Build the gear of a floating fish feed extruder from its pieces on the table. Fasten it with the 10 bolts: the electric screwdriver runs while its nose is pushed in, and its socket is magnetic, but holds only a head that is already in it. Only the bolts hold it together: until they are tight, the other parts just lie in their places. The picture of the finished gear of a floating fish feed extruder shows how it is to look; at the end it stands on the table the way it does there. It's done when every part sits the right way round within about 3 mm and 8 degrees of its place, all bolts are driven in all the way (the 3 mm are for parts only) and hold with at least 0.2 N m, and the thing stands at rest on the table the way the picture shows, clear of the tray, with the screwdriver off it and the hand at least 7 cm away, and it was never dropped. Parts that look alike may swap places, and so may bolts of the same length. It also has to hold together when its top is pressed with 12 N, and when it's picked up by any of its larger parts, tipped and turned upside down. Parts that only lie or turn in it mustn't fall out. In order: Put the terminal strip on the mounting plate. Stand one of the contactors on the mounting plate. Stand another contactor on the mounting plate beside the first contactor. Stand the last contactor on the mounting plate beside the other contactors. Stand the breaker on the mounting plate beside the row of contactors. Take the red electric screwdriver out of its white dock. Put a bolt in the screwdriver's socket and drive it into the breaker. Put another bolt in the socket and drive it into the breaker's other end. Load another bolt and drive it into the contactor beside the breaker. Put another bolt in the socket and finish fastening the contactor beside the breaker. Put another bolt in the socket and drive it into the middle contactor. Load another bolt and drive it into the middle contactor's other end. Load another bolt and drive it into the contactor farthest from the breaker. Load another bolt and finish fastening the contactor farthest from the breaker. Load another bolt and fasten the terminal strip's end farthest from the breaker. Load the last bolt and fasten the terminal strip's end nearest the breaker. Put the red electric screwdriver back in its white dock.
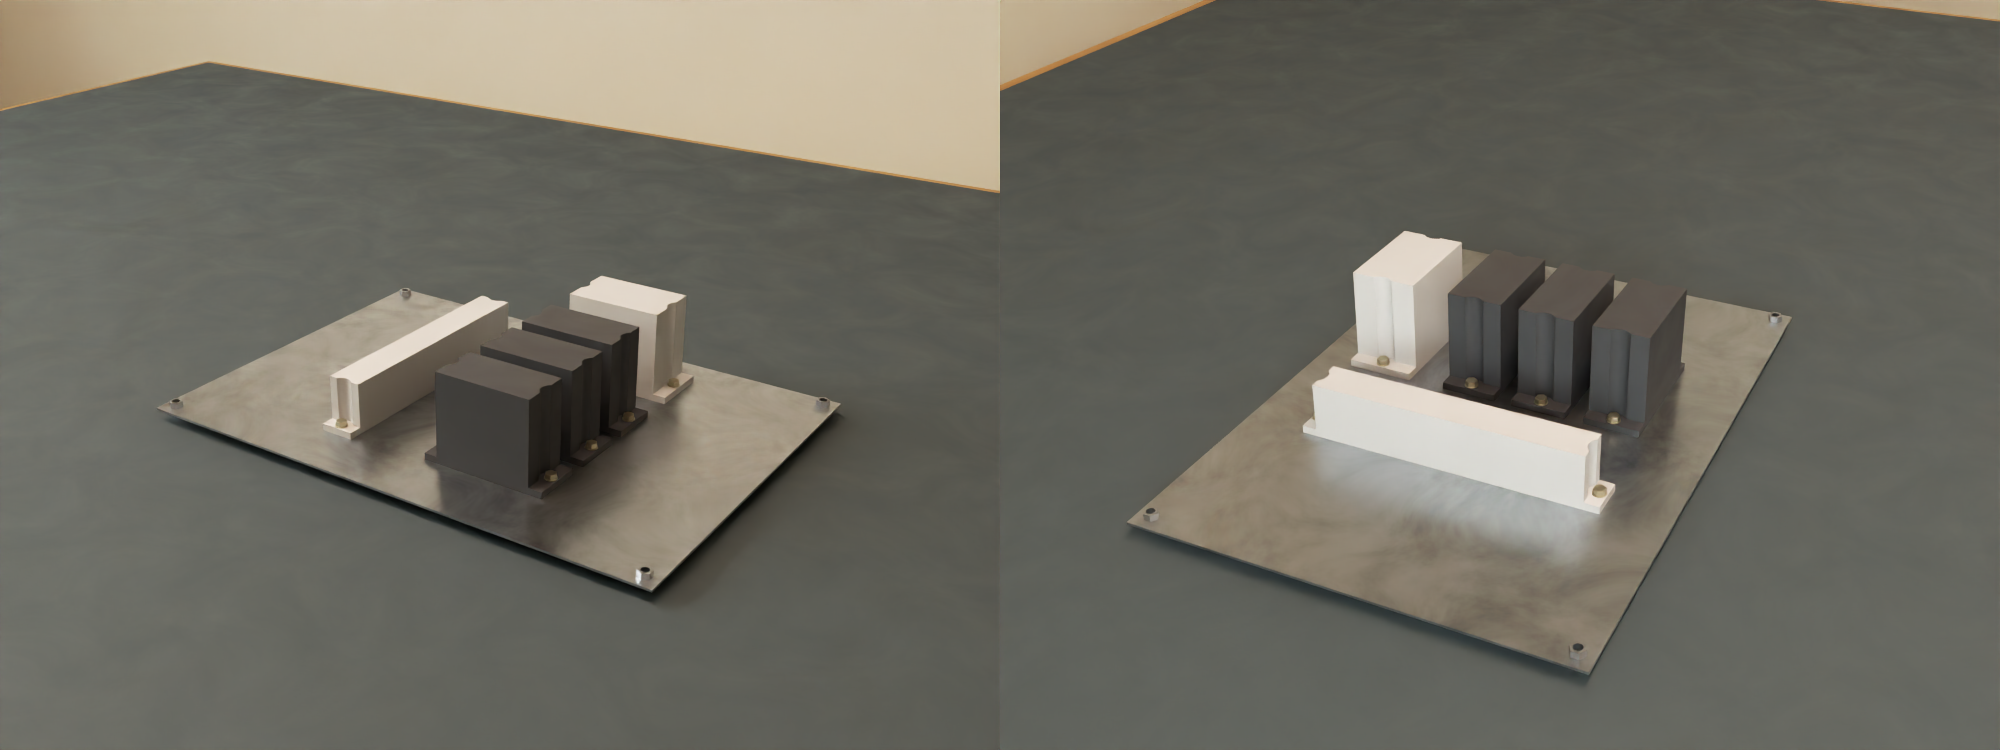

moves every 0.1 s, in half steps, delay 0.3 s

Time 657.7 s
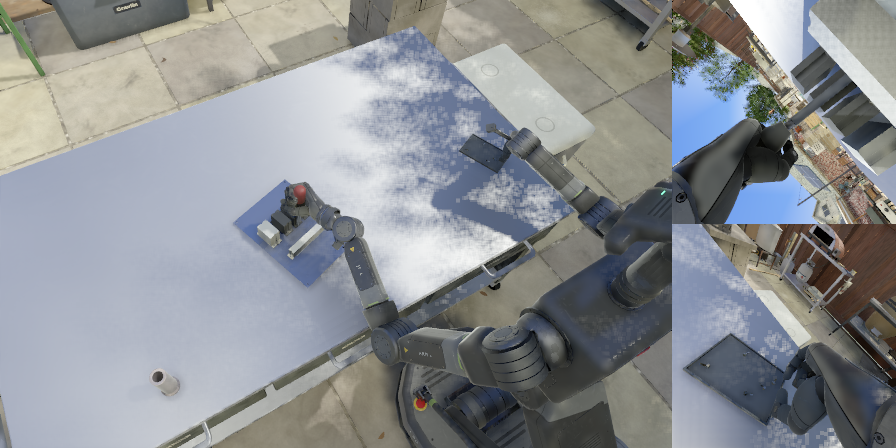C560 R654796494494600506552497585006t518532607i518562608m507543574r490540566l478539560e701772421 L473770426400504500500491400000t535437603i520464571m505465570r491470565l479471564e551779334

R490534505503498499500 L510430489
R496528501 L508422490
R498518499 L506426494
R500512500 L504440495
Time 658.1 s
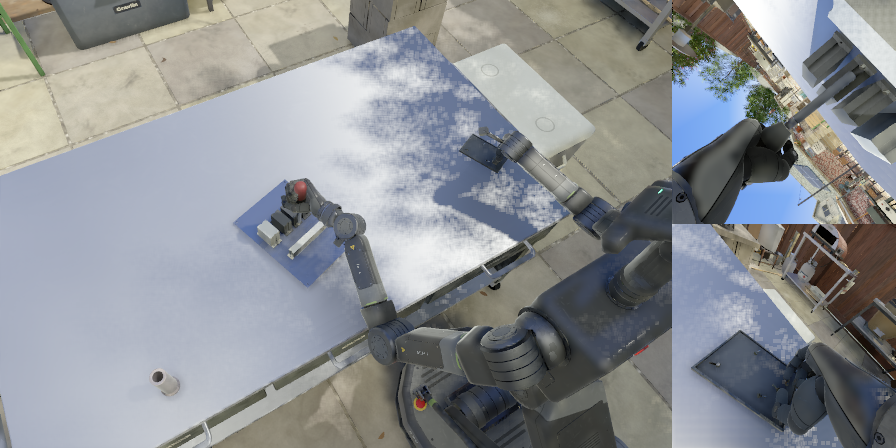C560 R650804497495600506552498586006t518532607i518562608m507543574r490540566l478539560e699773421 L474764426400504500500491400000t535437603i520464571m505465570r491470565l479471564e549778333

R500506500 L503462497m500490486
Lr499488491
hold
hold
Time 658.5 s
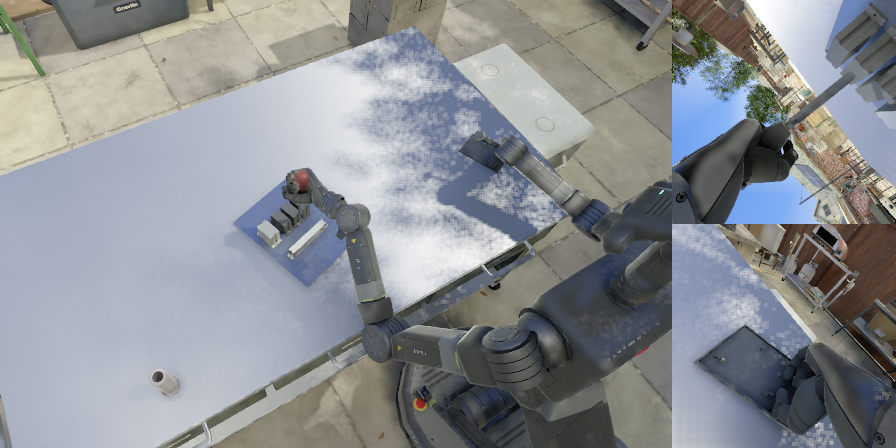C560 R650808497495600507551497586005t517532606i518562608m507543574r490540566l478539560e698774420 L475751425400504500500491400000t535437603i520464571m505465570r491470565l479471564e545775334

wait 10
R503502499
Rt500501501i500499500
Rt500505500i500495500
hold
Ri500495500
Ri500495500
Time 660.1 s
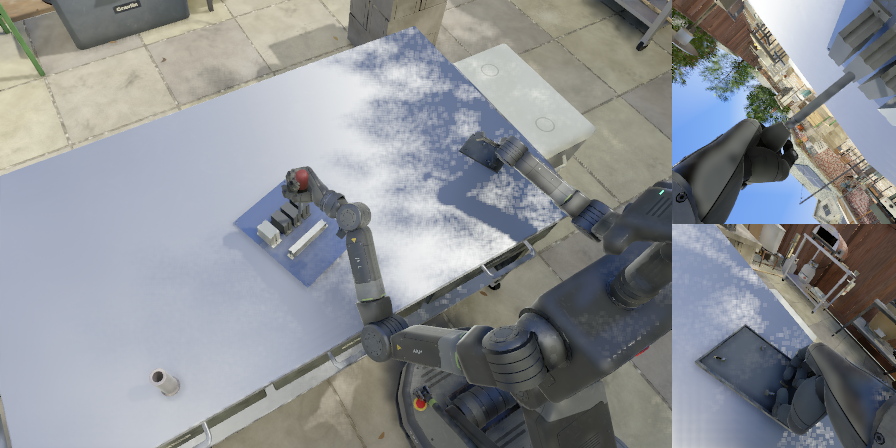C560 R650808497495600507551497586004t517533606i518561608m507543574r490540566l478539560e698775419 L475750424400504500500491400000t535437603i520464571m505465570r491470565l479471564e545774334

Ri500495500 Lm501490486
Rt500501501i501495500 Lr499489490
Rt500502501
Rt500503501
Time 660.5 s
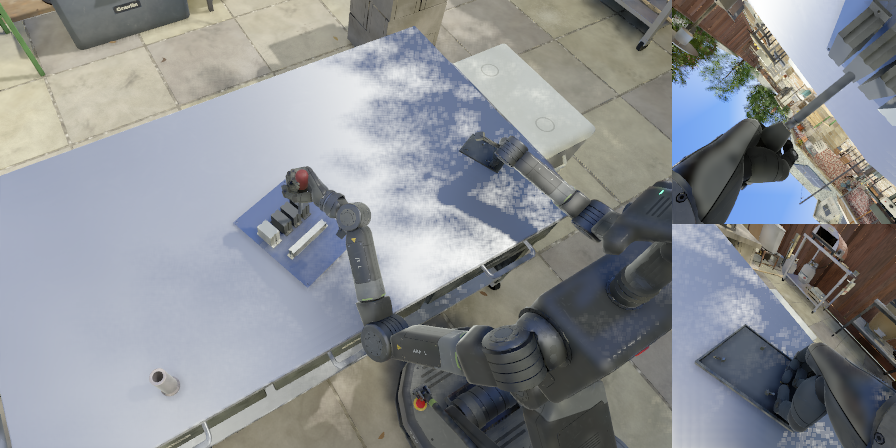C560 R650808497495600507551497586000t517537606i519555608m507543574r490540566l478539560e698775419 L475750425400504500500491400000t535437603i520464571m505465570r491470565l479471564e545774334

R503502499t500499500 Lm500490486
Rt500501498i500497498m500500499r500500499l501500499
Rt501502498i501496497m500500497r500500497l501500497
Rt501503499
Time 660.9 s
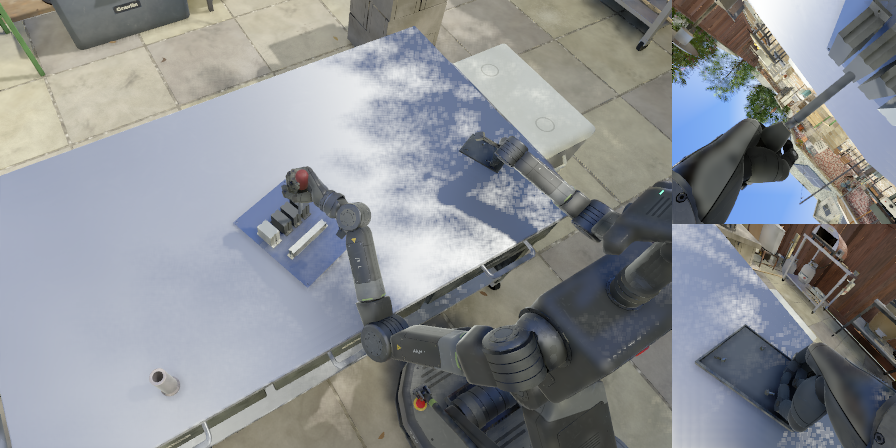C560 R650808497495600507551497586000t517539606i519552608m507543574r490540566l478539560e698775419 L475750424400504500500491400000t535437603i520464571m506465570r491470565l479471564e545774334

Rt501504499m500500497r500500497l500500497
Rm500500497r500500497l500500498 Ll498489483
Ri500496498m500500497l501501498 Lm499490486
Rm500500497r500500497l501501498
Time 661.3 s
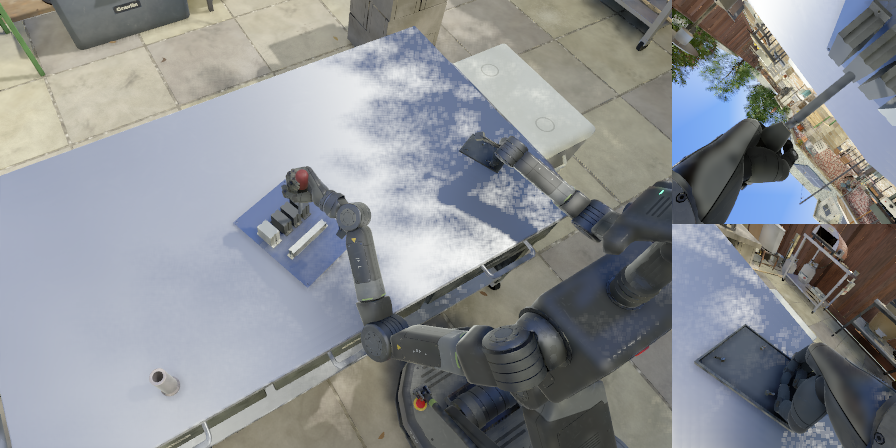C560 R650808497495600507551497586000t518538605i520551607m507543571r490540563l479539557e698775419 L475750425400504500500491400000t535437603i520464571m506465570r491470565l479471564e545774334

Rm500500497l500501498 Ll499488483
Rm500500497r500501497l500500498e452534462
R503500499m500500497l500500498 Lr498488491
R499492496500498500500l500501498
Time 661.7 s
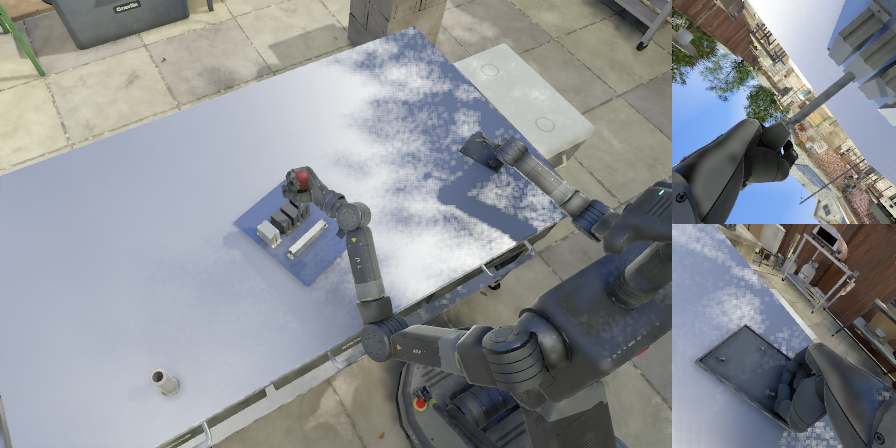C560 R650808497495600507551497586000t517538605i520551607m507544567r491540560l479540554e698775419 L475750425400504500500491400000t535437603i520464571m505465570r491470565l478471564e545774334

R499478496500494500500m500501498r499501499
R488464487500482500500r499501499 L503496497l500488483
R477458475499466497500m500501499l500501499 L503496497
R467458461499450496500r500501499 Lm500490486
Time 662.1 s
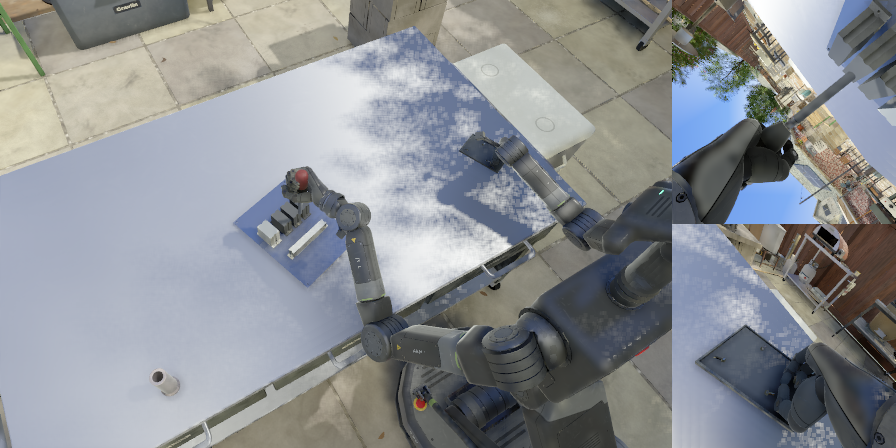C560 R649807497495600507550497586000t518538606i519551608m507544564r491541557l479541552e692779415 L475750425400504500500491400000t535437603i520464571m505465570r491470565l478471564e545774334

R461458455499442496500
R454464450499438497500r500501499
R453472447499438497500
R450482444499438497500e527496503
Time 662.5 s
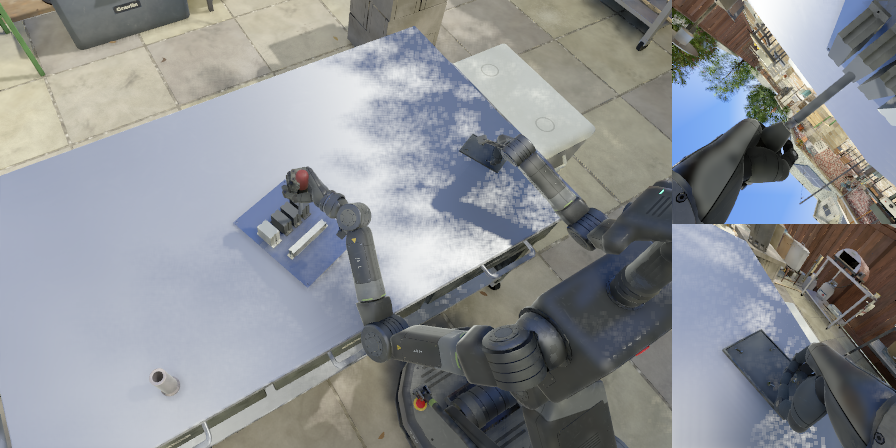C560 R645800491495600505527496596000t518538606i519551608m507545563r490542556l478542551e695779415 L475750424400503500500491400000t535437603i520464571m505465570r491470565l479471564e545774334

R448490444499438497500
R446494443499438497500
R446496441501438498500
R450496444503440499500
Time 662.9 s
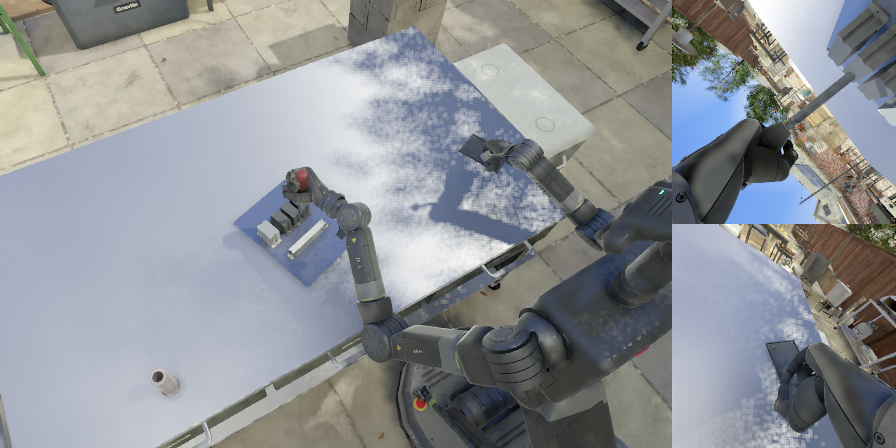C560 R635795481496600503485497599000t518538606i519551608m507545563r490543556l478542550e701778415 L475750424400504500500491400000t535437603i520464571m505465570r491470565l479471564e545774334

R455498446503440499500
R458498451504440499500 Lr499489490
R459498454506438500500
R461498459508438501500 Lm501490486
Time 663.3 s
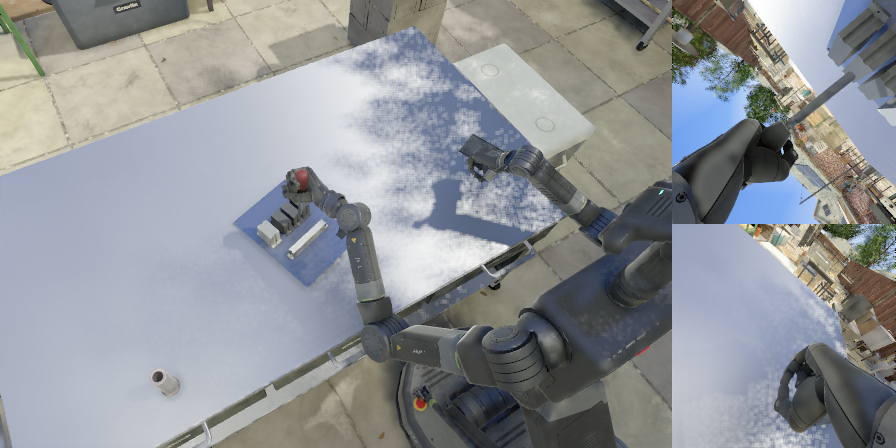C560 R624795470497600502446497584000t518538606i519551608m507545563r490543556l478542550e704777415 L475750424400504500500491400000t535437603i520464571m505465570r491470565l479471564e545774334

R465498460508438501500
R467500461511440504500
R467498461513440507500 Ll499488484
R469500462516442508500
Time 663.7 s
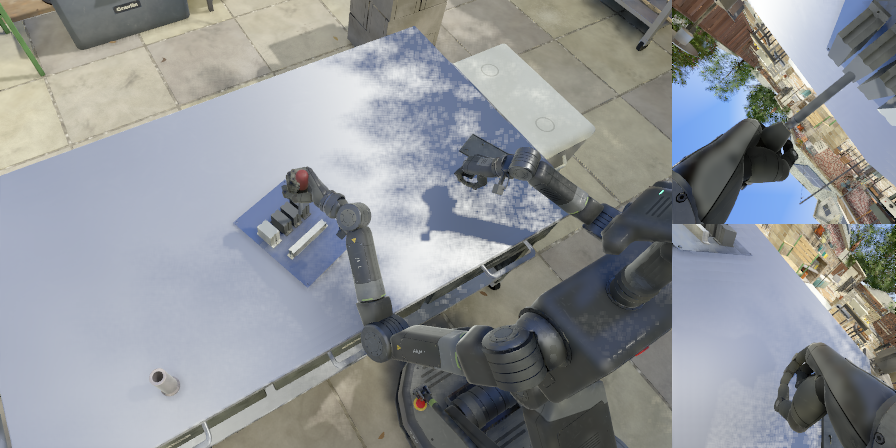C560 R616795462497600506416494554000t518538606i519551608m507545563r490543556l478542550e706775417 L475750424400503500500491400000t535437603i520464571m506465570r491470565l479471564e545774334

R470498460519442511500
R470500460521444514500 Lm500490485
R470498460522444516500
R471498460524446517500
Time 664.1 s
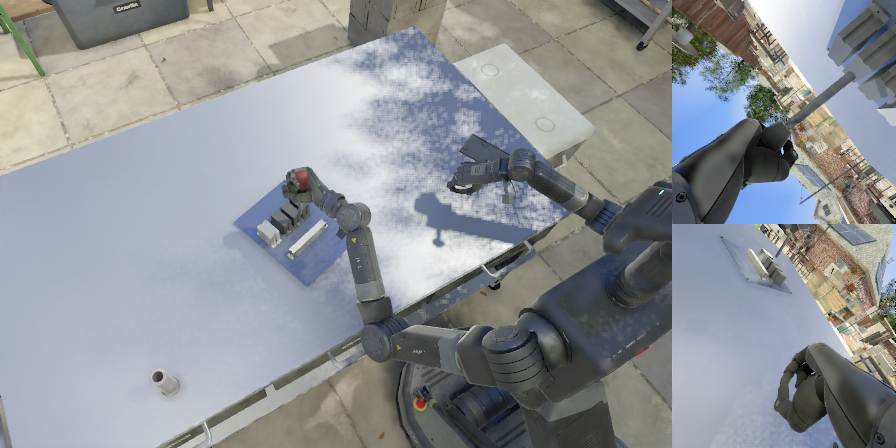C560 R609795455489599513402487515000t518538606i519551608m507545563r490543556l478542550e707773419 L475750424400504500500491400000t535437603i520464571m506465570r491470565l479471564e545774334

R471500460525448519500 Lm499490486r499488491
R470500460525448519500
R466502456524446521500 L503496499
R463500455526446522500 L513498498501504496500
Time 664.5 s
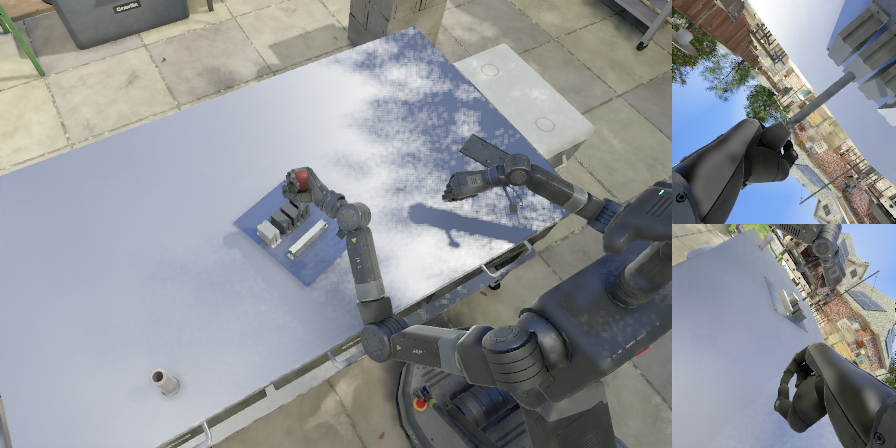C560 R602795448473594521406478475000t518538606i519551608m507545563r490543556l478542550e708772420 L475750424400504500500491400000t535437603i520464571m506466570r491470565l479471564e545774334

R460502452527446520500 L529502497502510494500
R458500449527446520500 L557506495503522491500l498489483
R458500449525446519500 L581512492507532486500m500490486
R458500449525446519500 L603514491508540482500
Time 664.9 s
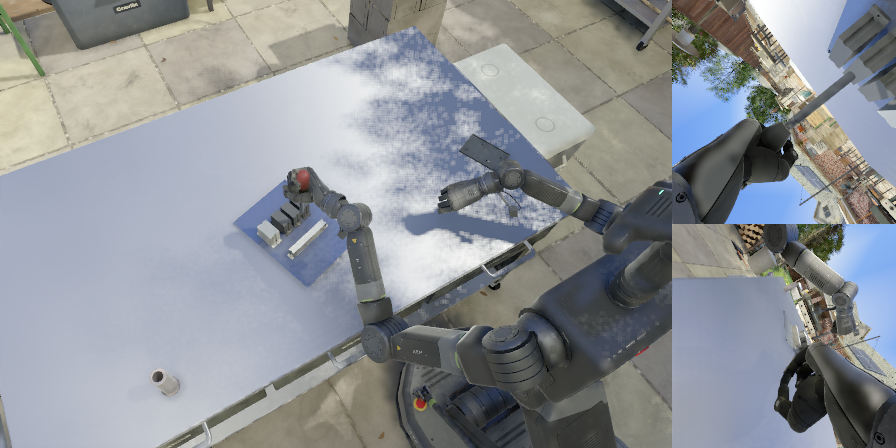C560 R594795440452584523425474439000t518538606i519551608m507545563r490543556l478542550e706773420 L476750425400505502498491400000t535437603i520464571m505465570r491469565l479471564e545775334

R456502449525446519500 L611516490509544480500l500489483
R456506451525446519500 L613516491507546479500l499489483
R455508453527446520500t500504498 L613518493507546479500
R455514453527448520500 L612520495509546480500
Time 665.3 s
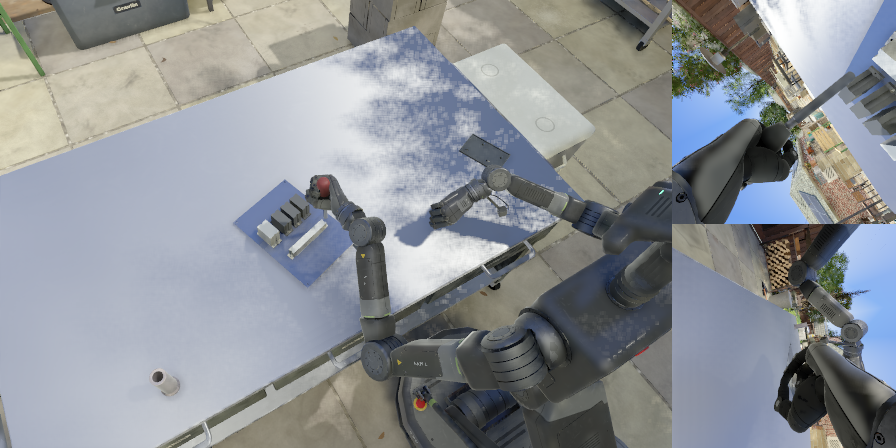C560 R584795429434573516456479413000t518538606i519551608m507545563r490543556l478542550e697774420 L492754424404513524475497403000t535437603i520464571m505465570r491470565l478471564e545778324

R458518456525450519500 L612520495509544480500r498489490
R466530463520458515500 L612520495509546480500l500488483
R477536475513470511500 L612518495507546479500
R490538486509484505500 L601522495507540481500
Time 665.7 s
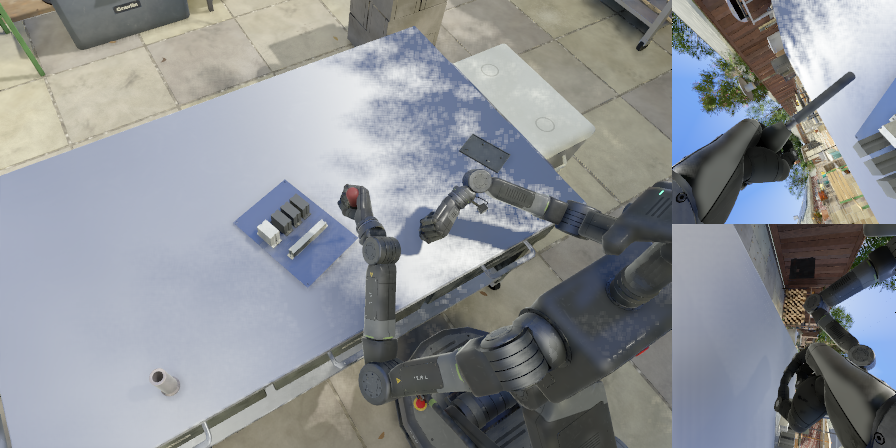C560 R574797419422562502492492401000t518539606i519551608m507545563r490543556l478542550e685774420 L514758424418522553447507415000t535437603i520464571m505466570r491470565l478471564e543779310

R496528494 L591530496505534485500
R503520499 L568538498503522491500
R503510499500500500500 L544542501
R502506501 L527536503501504498500
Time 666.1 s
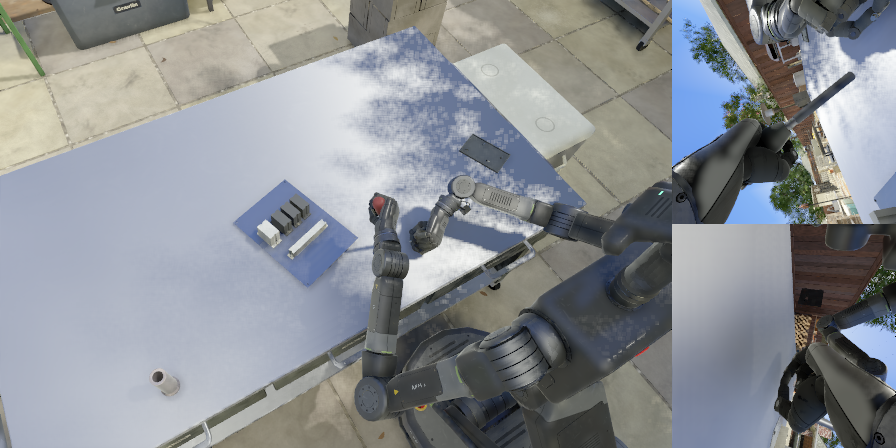C560 R570804415418557492510501401000t518539606i519551608m507545563r490543556l478542550e676774418 L536764424439528574427519434000t535437603i520464571m505466570r491470565l479471564e540776300

R502502501 L516526502
R503502499 L511512500
L504504499498500499500
hold
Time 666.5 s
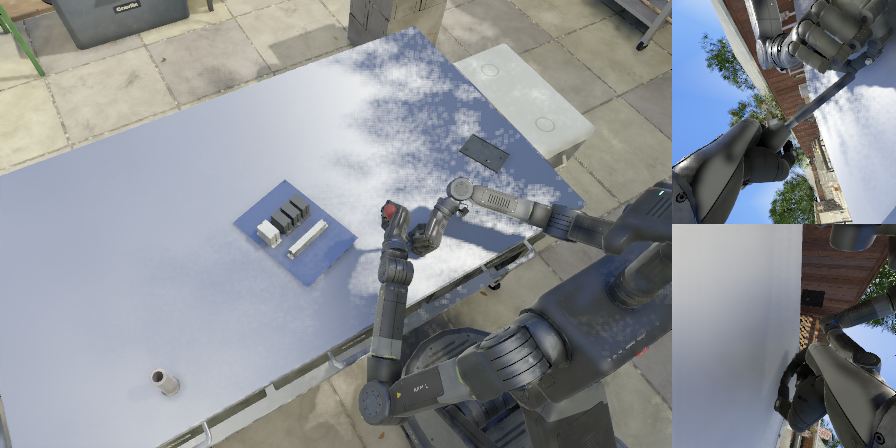C560 R569806414418557492511501401000t518539606i519551608m507545563r490543556l478542550e675775417 L544772424446528579423522440000t535437603i520464571m505466570r491470565l479471564e543777297

Lr499488491
hold
L503496499
hold
Lm501490486
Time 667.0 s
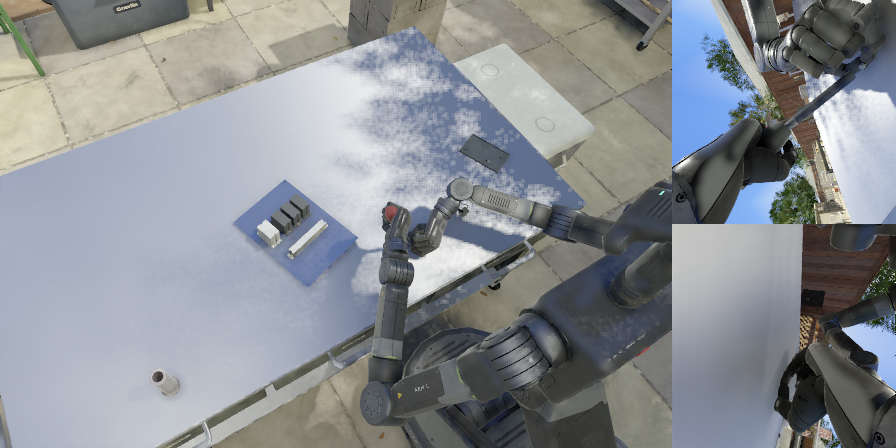C560 R569806414418557492510502401000t518538606i519551608m507545563r490543556l478542550e675775417 L545773425446529579423521440000t535437603i520464571m505466570r491470565l479471564e543778297

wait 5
Lm500489487
hold
Ll499489482
hold
hold
Lm499490486
hold
hold
hold
hold
Li500492485
hold
hold
Lm500490486
hold
Li501493485r498489490
Ll499488483
hold
hold
hold
hold
Lm501490486
Li502493485
Ll500488483
Lr499488491
hold
hold
L503500499m500490486
L504506499
L506512500
L508512501
R503500499 L508510501i501492485
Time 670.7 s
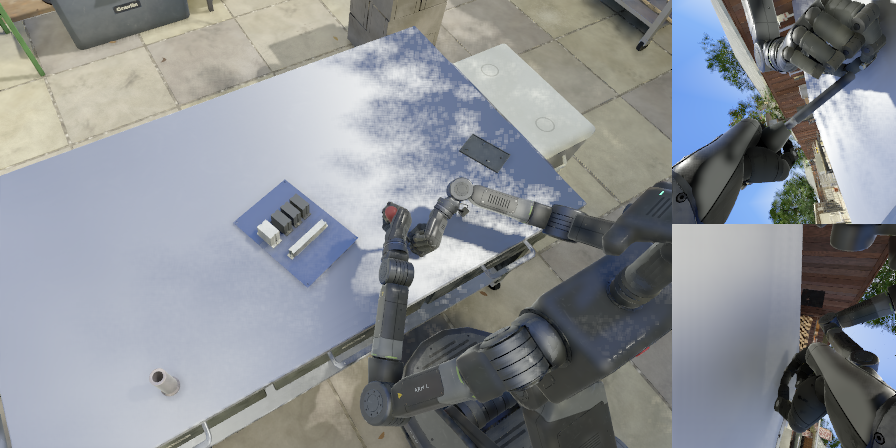C560 R569806414418557492510502401000t518538606i519551608m507545563r490543556l478542550e675775417 L545773424446529579423521440000t535437603i520464570m506465570r491470565l479471564e544778297

L506506500m499490486
L504504499
Ll499489483
L504504499
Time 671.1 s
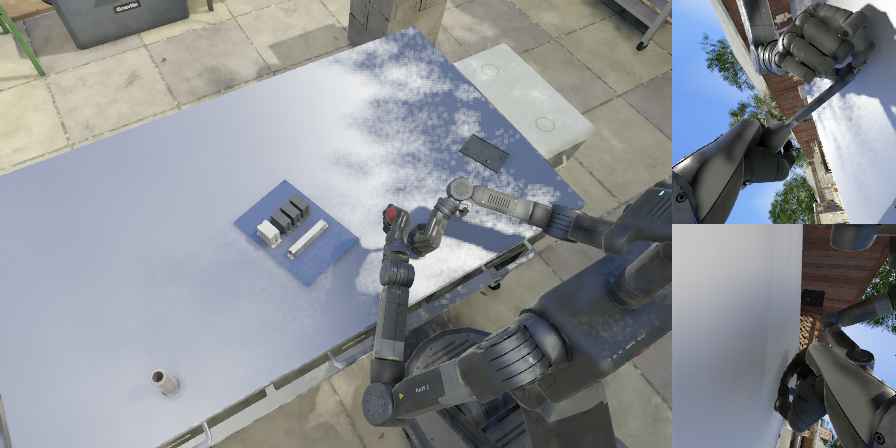C560 R569806414418557492510502401000t518538606i519551608m507545563r490543556l478542550e675775417 L546776425446529579423521440000t535437603i520464570m506465570r491470565l479471564e545779297

L506508500
L508512501
hold
L504508499
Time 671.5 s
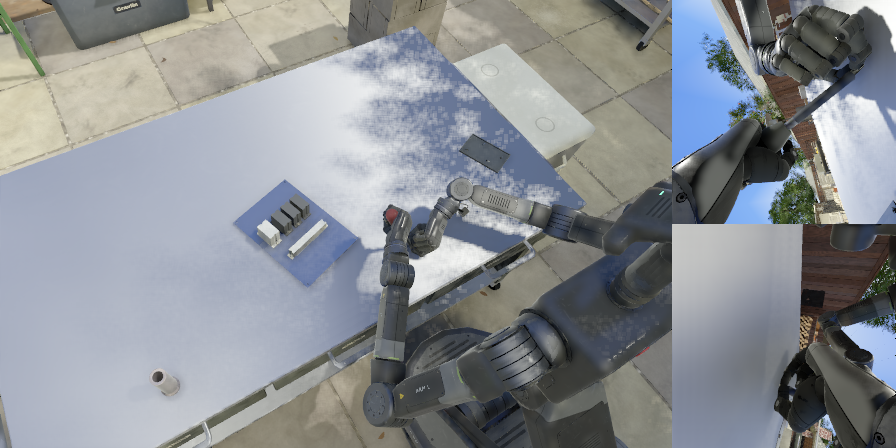C560 R569806414418557492510502401000t518538606i519551608m507545563r490543556l478542550e675775417 L546777425446529579423522440000t535437603i520464570m505465570r491470565l479471564e545779297

R502500501 L504506501m500490486
hold
L504504499
hold
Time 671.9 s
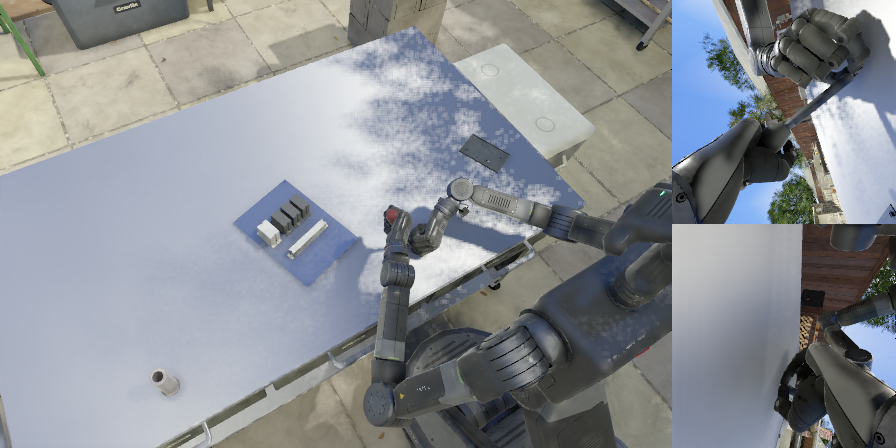C560 R570806414418557492510502401000t518538606i519551608m507545563r490543556l478542550e675775417 L546778425447530579423522440000t535437603i520464570m505465570r491470565l478471564e545779297

L504504501
hold
L504504499m501490486
hold
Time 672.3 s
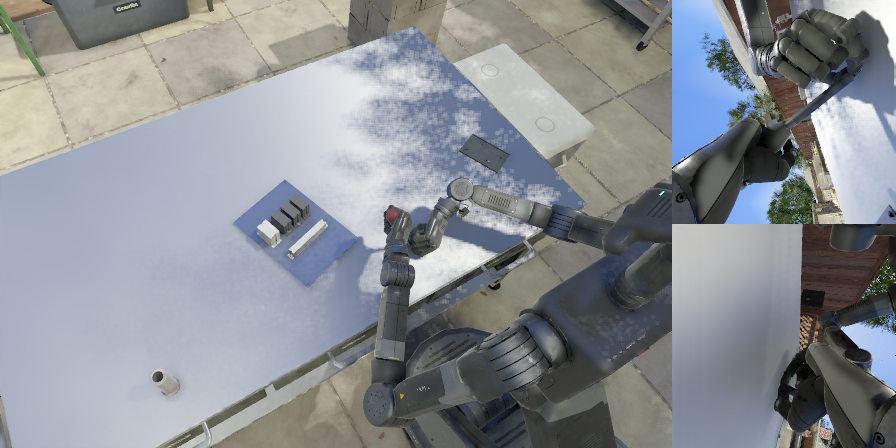C560 R570806414418557492511502401000t518539606i519551608m507545563r490543556l478542550e675775417 L546778425447530579423522440000t535437603i520464570m505465570r491470565l478471564e546780297

L504504501
L503502503
L502500501
L501498498
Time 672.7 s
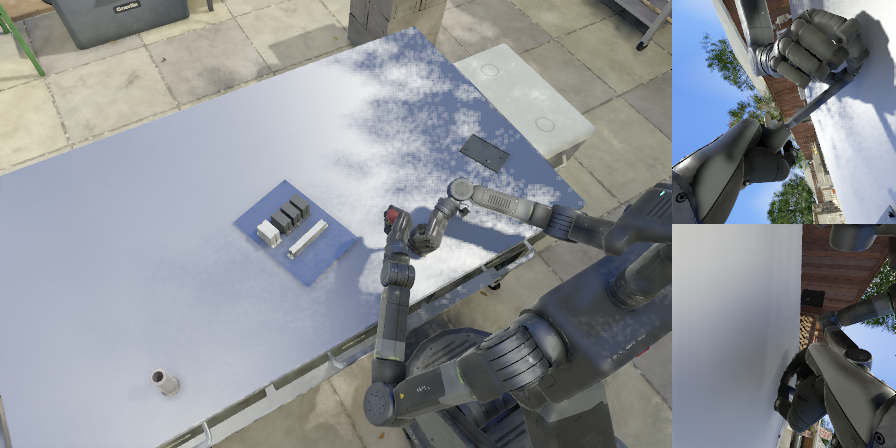C560 R570806414418557492510502401000t518539606i519551607m507545563r490543556l478542550e675775417 L547778425447530579423522440000t535437603i520464570m506465570r491470565l478471564e546780297

L501496496
L501494498m500490486l500488483
L499490497
L497486497
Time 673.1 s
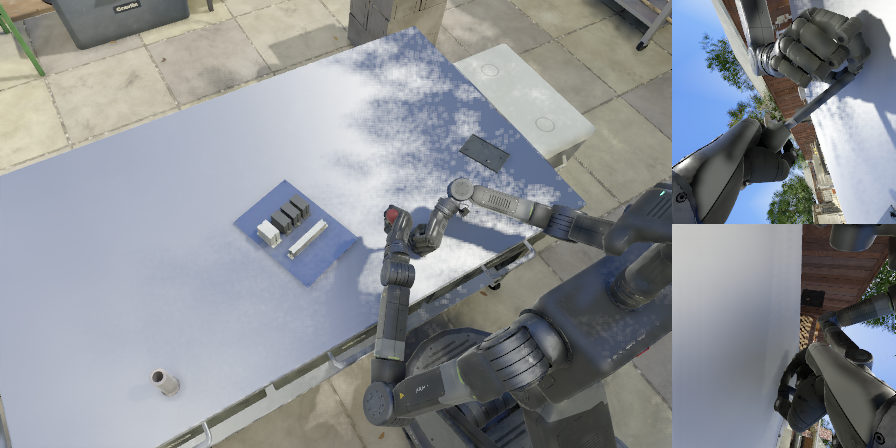C560 R570806414418557492510502401000t518539606i519551607m507545563r490543556l478542550e675775417 L546777425447530579423522440000t535437603i520464570m506465570r491470565l478471564e545779297

L496484499
L496482499
L494478498
L494476498i500493485
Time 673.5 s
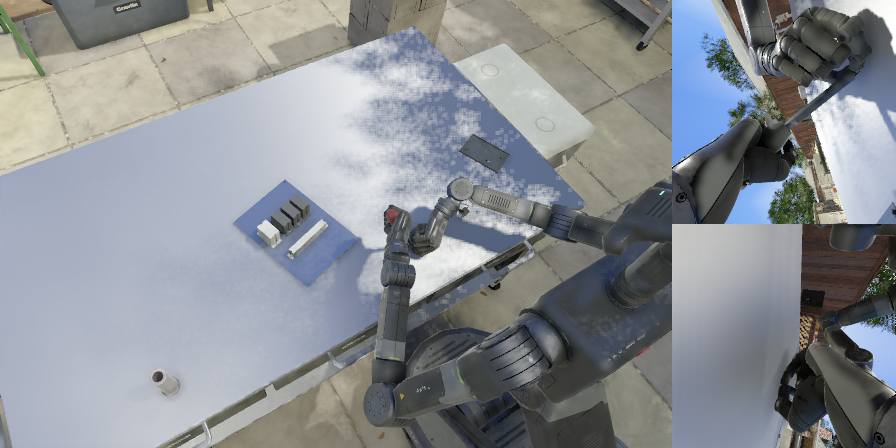C560 R570806414418557492510501401000t517539606i519551608m507545563r490543556l478542550e675775417 L546777424446529579423522440000t535437603i520464571m506465570r491470565l479471564e546780297

Ri501496498 L494476500m499490487
L494478500l499488484
hold
R502502501t501504499i500496498
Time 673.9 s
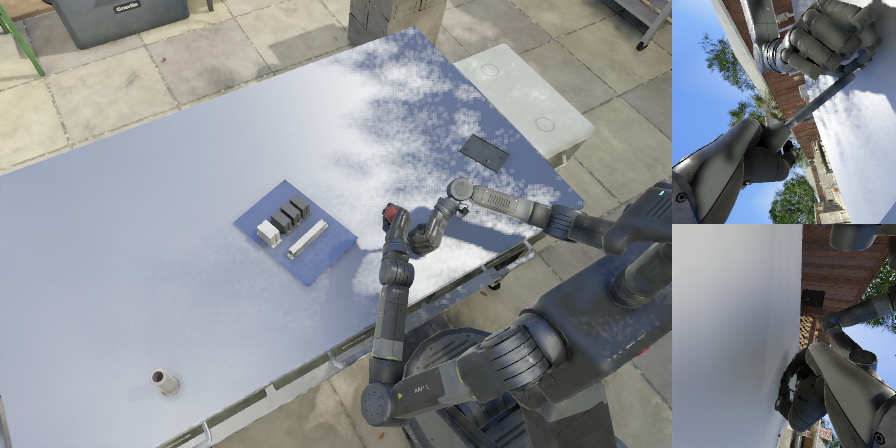C560 R570806414418557492511502401000t517539605i520551607m507545563r490543556l478542550e675775417 L545773424446529579423522440000t535437603i520464570m506465570r491470565l479471564e544778297

Li501493485
Ll499489483
hold
Lm500490486
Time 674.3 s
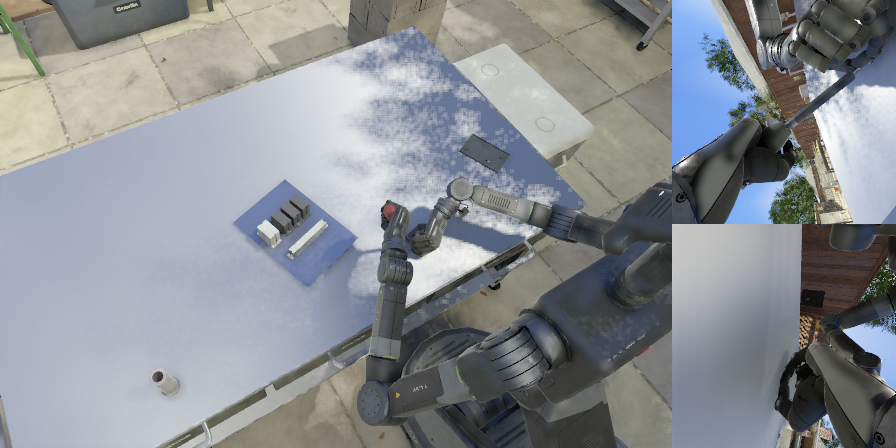C560 R569806414418557492511501401000t518539605i520550607m507545563r490543556l478542550e675775417 L544771424446529579423521440000t535437603i519464571m505465570r491469565l479471564e542777297

hold
L503496499
hold
hold
hold
hold
Li502493485
hold
Lm501490486r499489490
hold
hold
hold
Lr498489490
Li501493485m500490486
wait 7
Lm499490486r499488491
hold
hold
hold
hold
hold
Lm500490486
hold
Ll500489482
Li500492485
hold
hold
hold
hold
Li501493485
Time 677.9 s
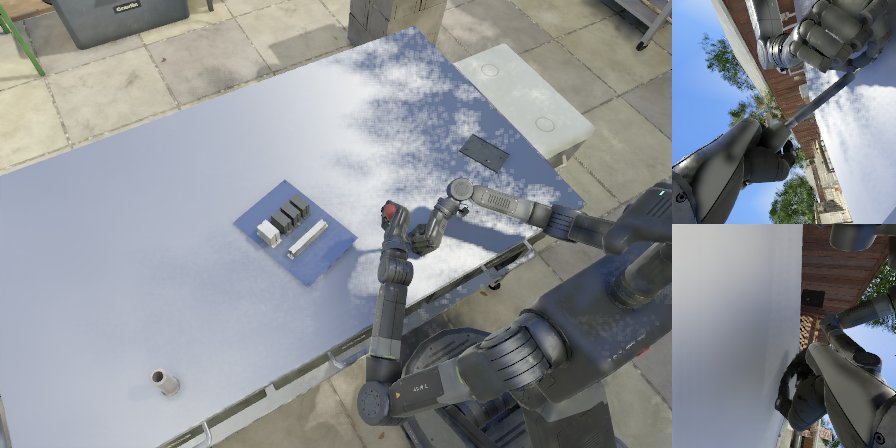C560 R570806414418557492511502401000t518540606i519550607m507545563r490543556l478542550e675775417 L544771424446529579423521440000t535437603i520464570m506465570r491470565l479471564e542777297

hold
hold
hold
Lm501490486
hold
Li501493485
Ll499488483
hold
Lm500490486
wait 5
Li502493485r498489490
hold
Lm499490486
hold
hold
hold
hold
Li501493485
hold
Lr499488491
Lm500490486
hold
hold
hold
hold
Ll500488483
hold
hold
hold
hold
Lm501490486
hold
hold
Ll499488484
hold
Lm500490486
R503500499i500497498m500500501r500500501l500500501 L496486499i500493485
R506496500t500501499i500501499m500498503r500499504 L488464498
R516486502498502499500t500497500i499507500m500500506r500498508l501498505 L468448501497496501500
R533468507496506499500t500492502i498511501m500499506r500499505l501497508 L443448505495488502500l499489483
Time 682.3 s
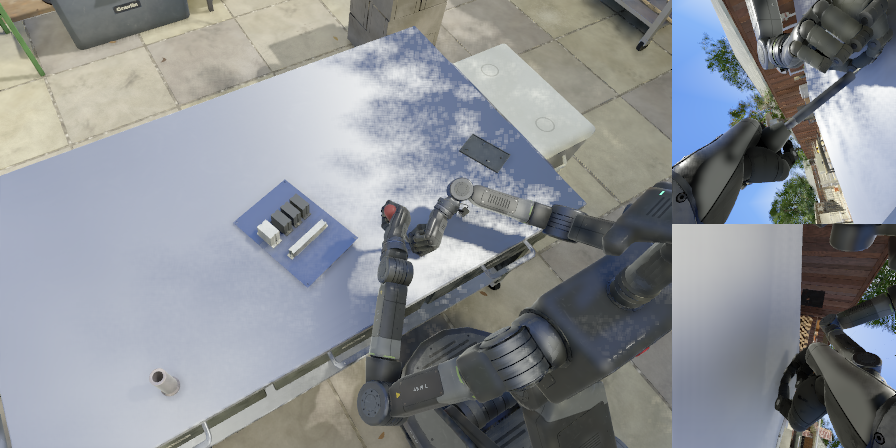C560 R570806414418557492511502401000t518540606i519550607m507545563r490543556l478542550e675775417 L544771424446529579423521440000t535437603i520464571m506465570r491470565l479471564e542777297

R542446519491518495500t500495501i499507501m500500505 L421456515491480507500e482486532
R541428533483534488500t500495501i499505501r500500502 L407468523490472509500m499490486
R535420544478546484500m499500502 L399476528488468511500i501493485
R533424550475552481500t500498500i500502500m499500502r500500502l500500501 L395480529487466512500
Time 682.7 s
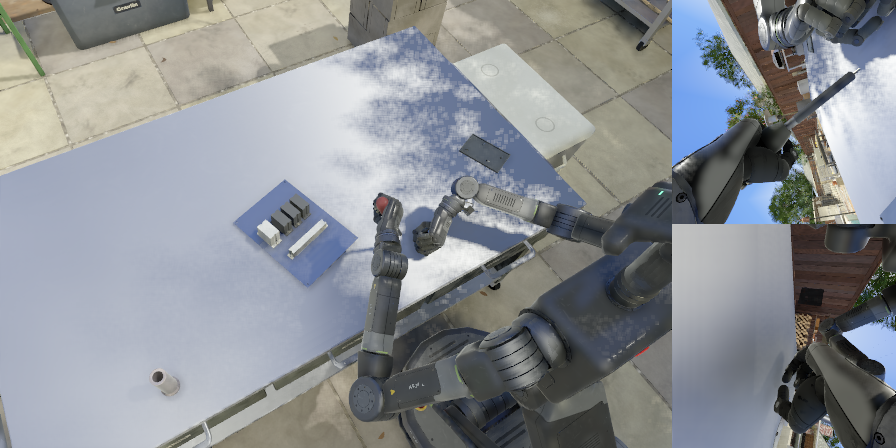C560 R574803415419558494508500400001t518535607i518558607m507544569r490541562l479539557e678775418 L535762425442529576426519436000t535437603i519464571m506465570r491470565l479471564e537772299

R535440552474552483500m500500502r500500502 L393480528487468512500
R536454555474554483500m500500502 L393482528487466512500
R537470557474554483500m500500502r500499501 L393482528487466512500
R538484560473554480500e544482513 L395482529487466512500
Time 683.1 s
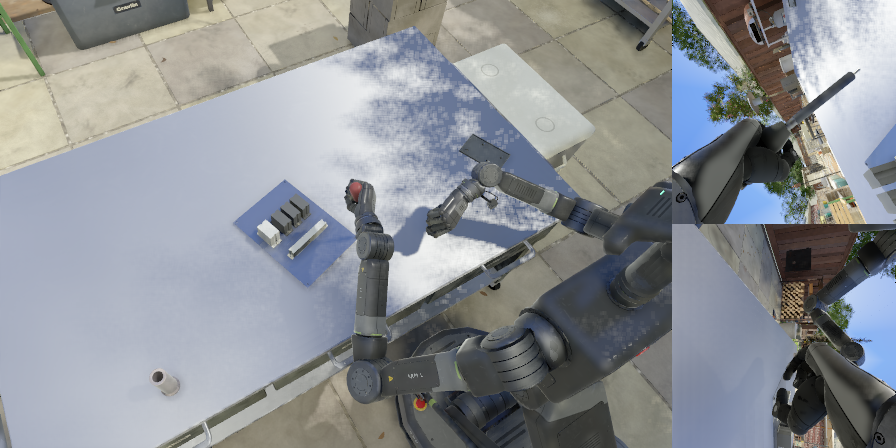C560 R581789425426567509476486404005t517532607i518561608m506543572r490541564l479539560e689773421 L514758430425529560440508420000t535437603i519464571m505465570r491470565l478471564e536771309

R538492562473552480500 L393480528489468513500
R536494559475552481500 L393482528489468513500m500490487
R533494556476552483500 L393482528487468512500
R531496551475554481500 L394482531488466511500
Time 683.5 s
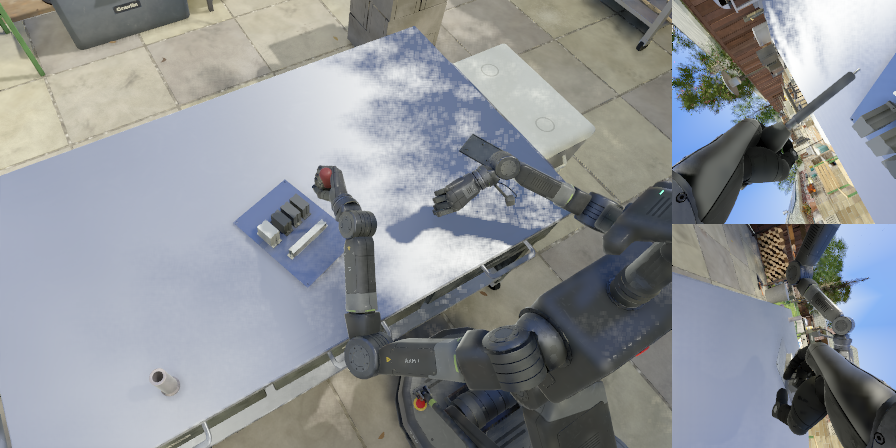C560 R589785437442579520441476423005t517532607i518562608m506543574r490540566l479539560e698770424 L492755435411526538459497409000t535437603i519464570m505465570r491470565l478471564e534768322

R528496548475554481500 L395482529490466511500i502493485
R527496545475554481500 L397490528489468513500
R525496545474554483500 L417512520490474511500
R523496542476554483500 L455542508494484506500m501490487
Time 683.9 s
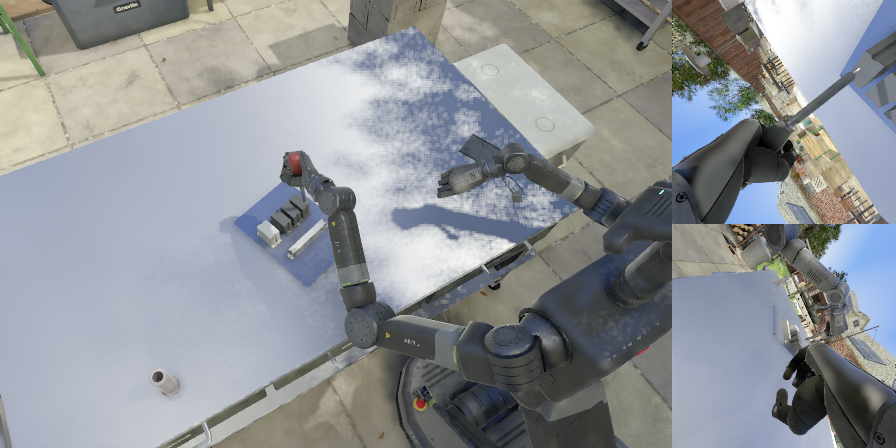C560 R596785448461589523415475453005t517532607i518562608m506543574r490540566l479539560e704767425 L469752440403521516481487403000t535437603i520464570m505465570r491469565l478471564e534761338

R524496540476556483500 L488564498
R522496540477556486500 L505570491
R522496540479556488500 L509554493
R522496540480556491500 L508530494
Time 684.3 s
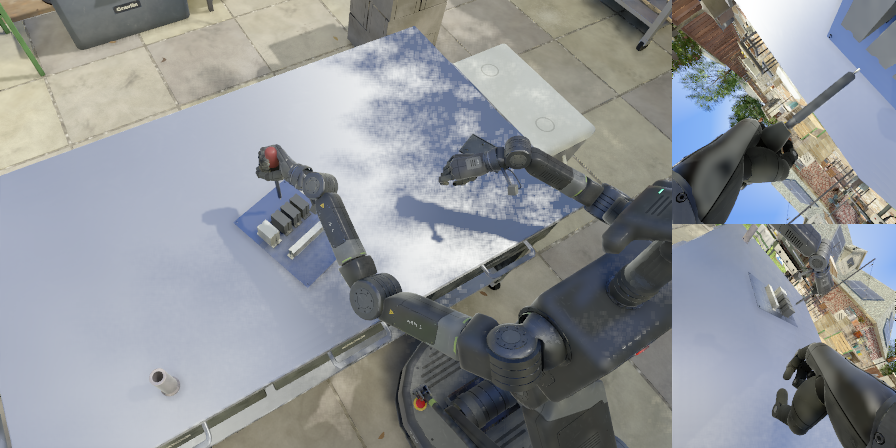C560 R601785457480596518402481491005t517532607i518562608m506543574r490540566l479539560e704765427 L455756443401515499498481402000t535437603i520464570m506465570r491470565l478471564e537752352

R525496543482558492500 L505508498i501493485r498489490
R527498543483560494500 L503500499
R527498543487560495500 Lm500490487
R529498544489560496500
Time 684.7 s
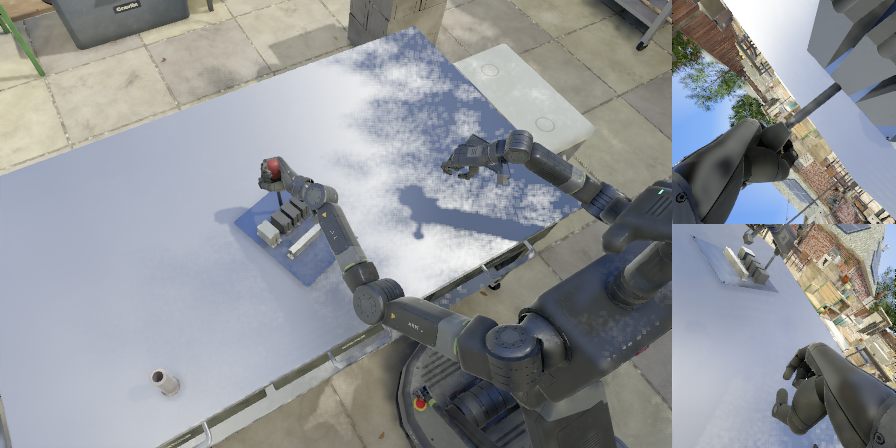C560 R606785465493599508406490531005t517532607i518562608m506543574r490540566l479539560e702765428 L456766442401515499498481402000t535437603i520464570m506465570r491470565l479471564e539757351

R530496547490560499500
R533498550490562499500
R535498552492562499500 Lm499490487
R536498555494560500500
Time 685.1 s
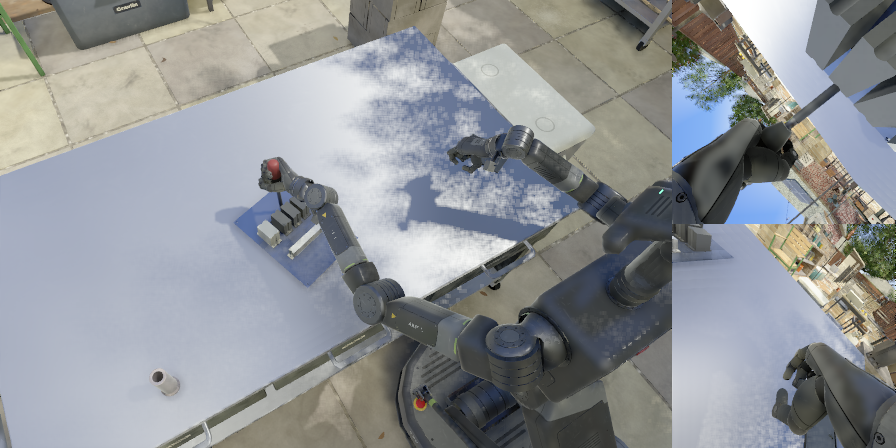C560 R612785474498600500426498567005t517532607i518562608m506543574r490540566l479539560e700765428 L456766442401515499498481402000t535437603i520464570m506465570r491470565l478471564e539757351

R537498557495560502500
R537500557497562503500 Lr499488491
R537506557497562501500t500501500
R538512556497562501500
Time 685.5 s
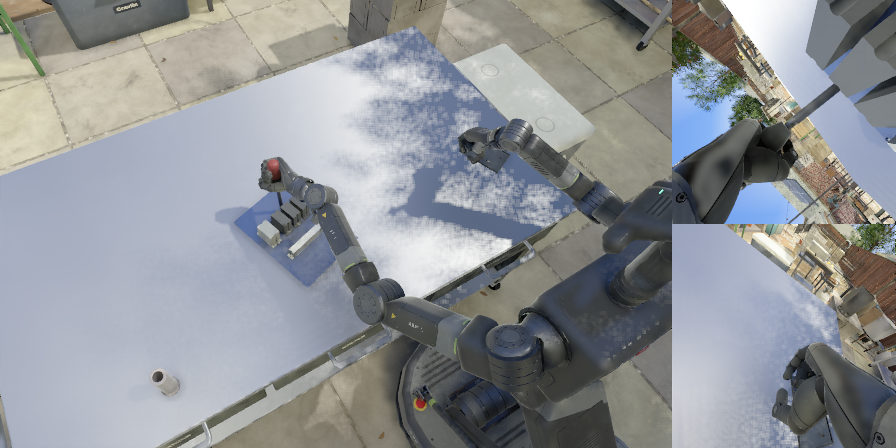C560 R618785484496600496460502592005t517532607i518562608m506543574r490540566l479539560e696765428 L456766442401515499498481402000t535437603i520464570m505465570r491470565l478471564e539757351

R538524554497562501500t500502499i500499499
R538538554497560501500t500504498i500496498m500500498r500500499l500500498 Lm500490486
R534546548497554501500t501507497i501493497m500500497r500500497l501500497
R529544540497546501500t501511495i502490495m500500497 Li500493485
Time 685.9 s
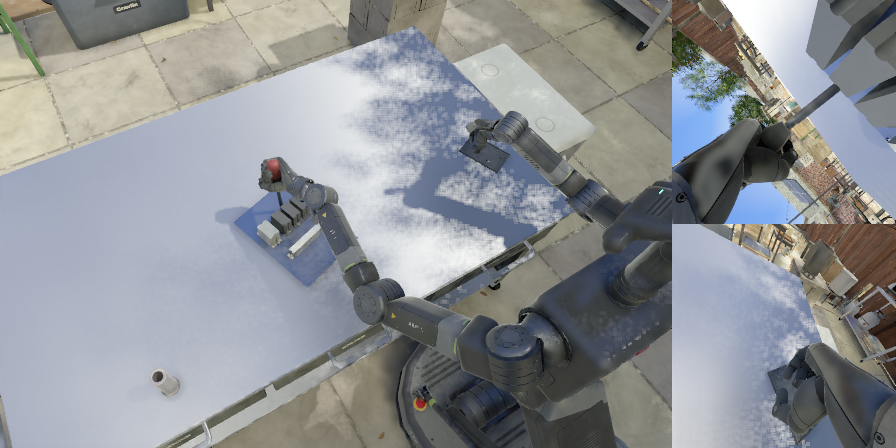C560 R625787495492600495501505600005t518533607i518562608m506543574r490540566l479539560e691764429 L456766442401515499498481402000t535437603i520464570m505465570r491470565l478471564e539757351

R519532526500532500500t501510495i502491496m500500497r500500497l501501497
Rt499494503i499505503m500500502r500500502l500500502
R504502501m500500502r500500502
Rl500500503
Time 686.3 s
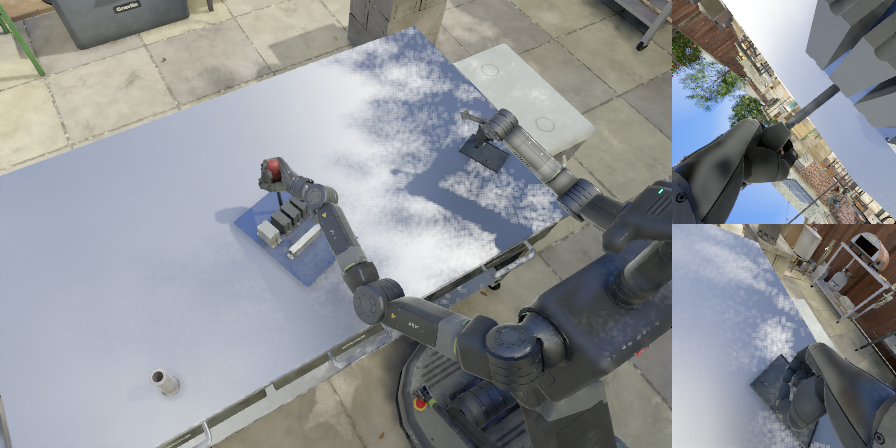C560 R631796504490599496536508593000t518541603i520554604m506543571r490540563l479539557e685764429 L456766442401515499498481402000t535437603i519464570m505465570r491470565l478471564e539757351

Rm500500502r500500502
Li501493486m501490487
hold
hold
